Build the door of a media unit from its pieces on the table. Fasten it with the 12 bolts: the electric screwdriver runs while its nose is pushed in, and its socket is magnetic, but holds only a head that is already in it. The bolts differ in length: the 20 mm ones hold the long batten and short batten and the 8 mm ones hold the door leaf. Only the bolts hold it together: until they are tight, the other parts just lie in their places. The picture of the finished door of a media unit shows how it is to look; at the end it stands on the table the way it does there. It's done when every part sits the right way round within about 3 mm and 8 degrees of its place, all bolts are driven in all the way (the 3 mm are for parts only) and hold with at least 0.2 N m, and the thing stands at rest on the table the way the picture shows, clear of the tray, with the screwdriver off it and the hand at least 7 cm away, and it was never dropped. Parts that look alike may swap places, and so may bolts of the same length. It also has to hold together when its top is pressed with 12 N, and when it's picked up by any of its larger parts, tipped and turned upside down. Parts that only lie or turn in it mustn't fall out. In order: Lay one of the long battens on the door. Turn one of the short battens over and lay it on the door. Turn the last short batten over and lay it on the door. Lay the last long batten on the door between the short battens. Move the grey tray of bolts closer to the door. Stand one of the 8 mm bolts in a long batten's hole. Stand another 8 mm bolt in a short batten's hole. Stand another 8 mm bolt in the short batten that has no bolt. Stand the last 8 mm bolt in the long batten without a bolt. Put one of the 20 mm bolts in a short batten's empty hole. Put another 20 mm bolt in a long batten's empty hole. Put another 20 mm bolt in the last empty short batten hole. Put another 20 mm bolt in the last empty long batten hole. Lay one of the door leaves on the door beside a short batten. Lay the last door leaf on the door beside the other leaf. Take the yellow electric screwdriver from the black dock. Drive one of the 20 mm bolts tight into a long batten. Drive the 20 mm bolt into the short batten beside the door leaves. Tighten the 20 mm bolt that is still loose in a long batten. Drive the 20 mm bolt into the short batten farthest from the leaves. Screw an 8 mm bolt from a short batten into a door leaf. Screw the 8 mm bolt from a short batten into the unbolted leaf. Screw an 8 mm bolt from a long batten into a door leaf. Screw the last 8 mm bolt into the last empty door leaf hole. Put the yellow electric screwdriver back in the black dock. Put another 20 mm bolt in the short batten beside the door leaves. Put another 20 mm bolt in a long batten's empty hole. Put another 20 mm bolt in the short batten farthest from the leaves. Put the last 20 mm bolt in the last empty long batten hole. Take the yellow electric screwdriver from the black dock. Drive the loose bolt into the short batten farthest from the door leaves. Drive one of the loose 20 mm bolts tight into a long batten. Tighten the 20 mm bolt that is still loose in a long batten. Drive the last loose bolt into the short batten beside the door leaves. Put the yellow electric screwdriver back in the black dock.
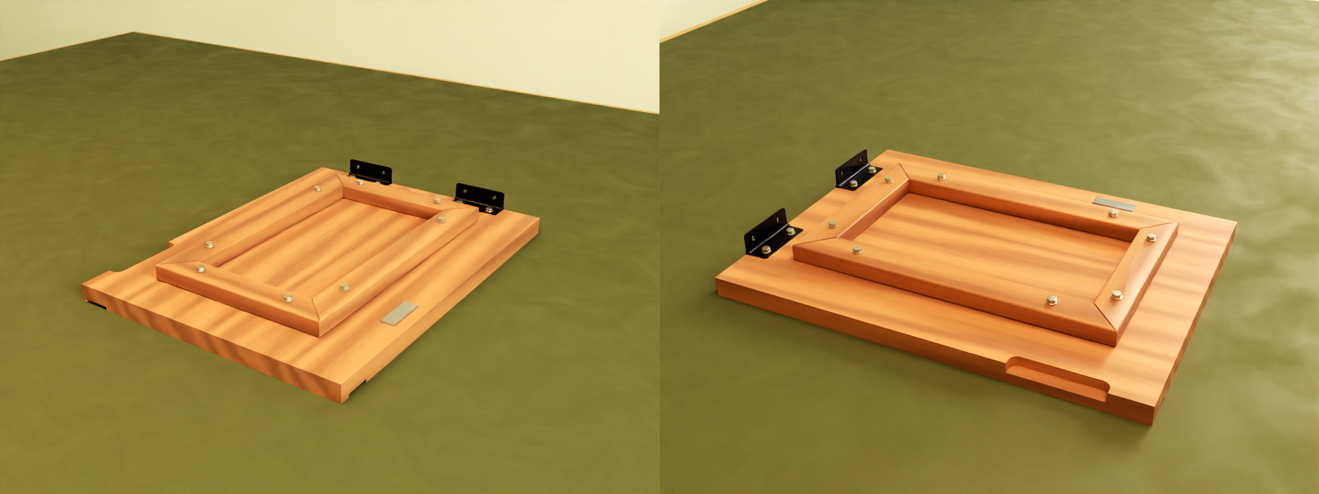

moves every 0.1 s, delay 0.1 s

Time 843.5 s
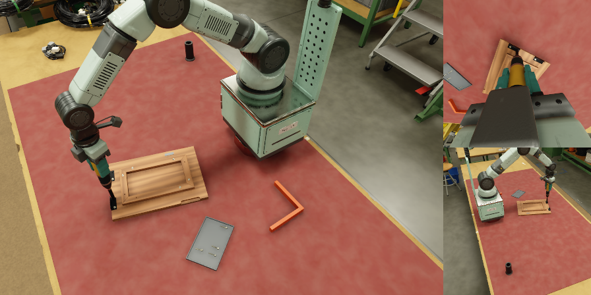C550 R408692391498600498421500561032e464585429

hold
hold
hold
hold
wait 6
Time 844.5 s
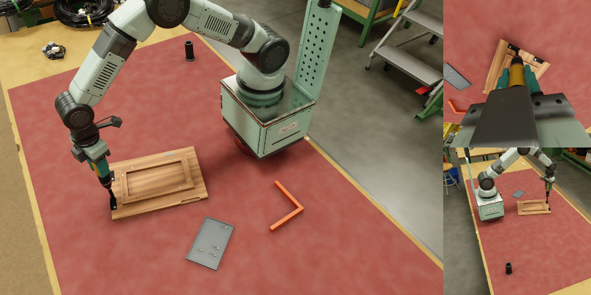C550 R408692391498600498421500561032e464585429

hold
hold
hold
hold
hold
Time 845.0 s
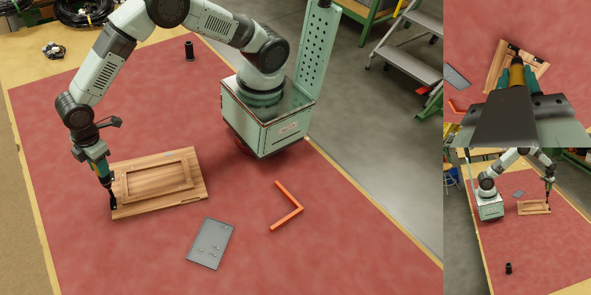C550 R408692391498600498421500561032e464585429

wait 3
R500502500
R500503500
R500504500
hold
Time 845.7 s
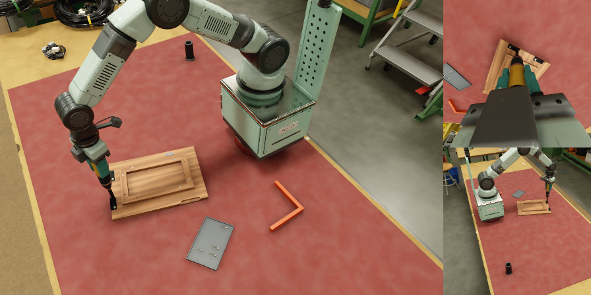C550 R408692390498600499421500561032e463586429

hold
R500503500
hold
hold
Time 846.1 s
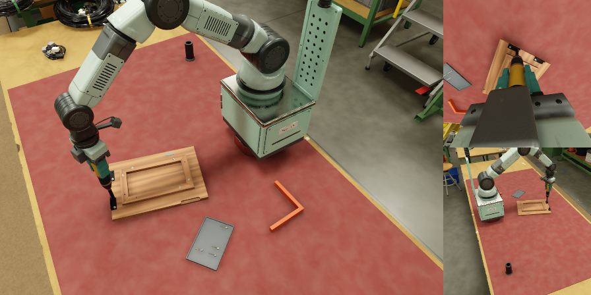C550 R408693390499600499421500561032e463586429

R500503500
R500504500
hold
hold
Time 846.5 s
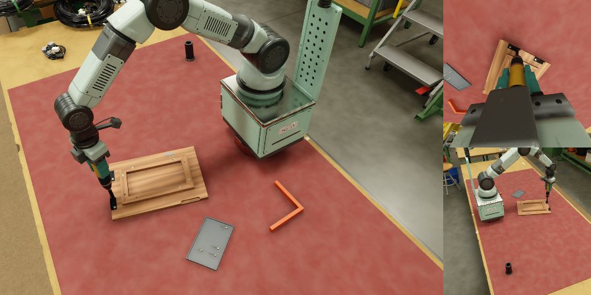C550 R408693390499600499421500561032e463586429

hold
hold
R501504501
hold
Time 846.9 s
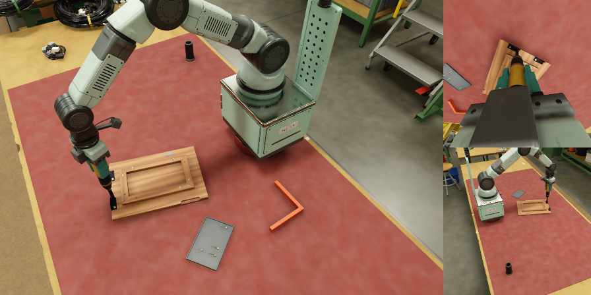C550 R408693390499600499421500561032e463586429

hold
R500503500
hold
hold
